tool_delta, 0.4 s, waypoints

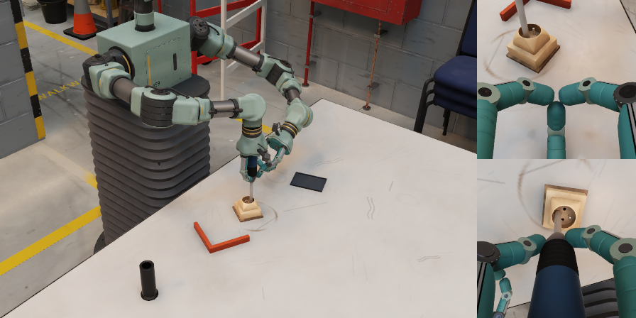R 58 1053 1475, 2 100 0, -100 2 6, 24, tips 0 -20 145, 22 6 145, -12 13 144. L 99 1121 1605, -55 47 -69, -82 -44 36, 6, tips 0 11 133, 10 -6 133, -10 -6 132. Base. Camera 1204, 1 56 83, 100 -2 0

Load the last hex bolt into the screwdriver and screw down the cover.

R502499495500500501485t499520489i470495486m516478485 L500499501500500500499t500500500i500500500m500500500 B500500500
